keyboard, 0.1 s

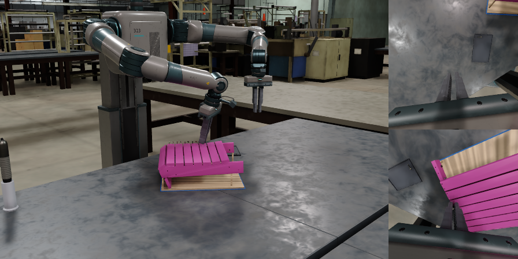R 31 467 1667, -23 96 16, -43 5 -90, 6. L 305 402 1975, 0 100 0, -97 0 -24, 12. Base. Camera 582, 0 24 97, 100 1 0

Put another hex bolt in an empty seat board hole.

R> x6
